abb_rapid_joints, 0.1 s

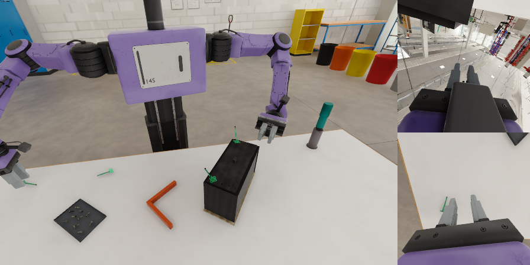R joints 82 129 68 115 -74 -74 91, 189 -580 850, 1 4 -100, 100 6 1, 34. L joints 81 92 56 122 61 -47 29, 448 241 993, 67 -74 6, 74 66 -8, 20. Torso joints 788. Base. Camera 824 -102 1334, -79 25 -56, 33 94 -4
T_ROB_R: MoveAbsJ [81.8,129.5,68.4,114.5,-74.0,-73.8,91.3], vmax, fine, tool0;
T_ROB_R: g_MoveTo 33.6;
T_ROB_L: MoveAbsJ [81.3,92.0,56.1,121.5,60.7,-46.5,29.5], vmax, fine, tool0;
T_ROB_L: g_MoveTo 19.8;
Set_torso [788.3];
Set_base [0.0,0.0,0.0];

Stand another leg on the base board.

T_ROB_R: MoveAbsJ [80.9,134.8,65.6,110.9,-75.4,-69.0,101.4], vmax, fine, tool0;
T_ROB_R: g_MoveTo 39.6;
T_ROB_L: MoveAbsJ [81.0,91.4,55.8,121.0,61.3,-47.1,29.0], vmax, fine, tool0;
Set_torso [791.7];
